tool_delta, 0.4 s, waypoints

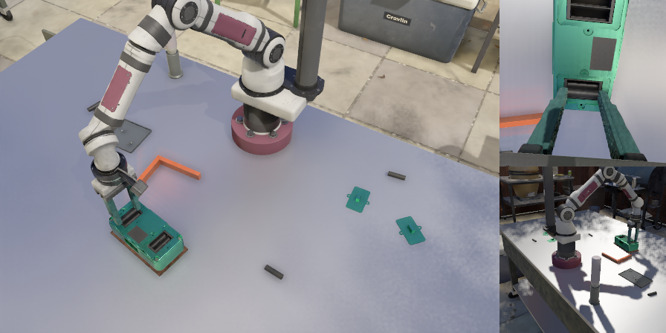R -288 868 587, 0 100 0, -65 0 -76, 43. Camera 936, -1 77 64, 100 1 0

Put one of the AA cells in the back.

R500500499501500500515
